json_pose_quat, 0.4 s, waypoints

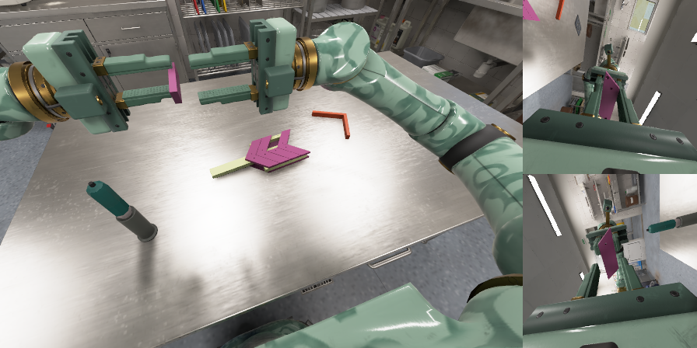R 463 -34 360, 1 100 0, -1 0 -100, 38. L 488 13 360, -1 -100 -1, 2 -1 100, 27. Base. Head -18 52. Camera 186 -24 495, 58 -19 -79, -32 -95 0
{"right": {"position": [0.463, -0.034, 0.360], "rotation": [0.707, -0.707, 0.007, 0.002], "gripper": 0.038}, "left": {"position": [0.488, 0.013, 0.360], "rotation": [0.703, 0.711, 0.002, -0.010], "gripper": 0.027}, "base": [0.000, 0.000, 0.000], "head": [-0.321, 0.906]}

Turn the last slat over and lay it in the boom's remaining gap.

{"right": {"position": [0.461, -0.009, 0.359], "rotation": [0.708, -0.706, 0.015, 0.000]}, "left": {"position": [0.487, 0.013, 0.360], "gripper": 0.000}, "head": [-0.319, 0.906]}
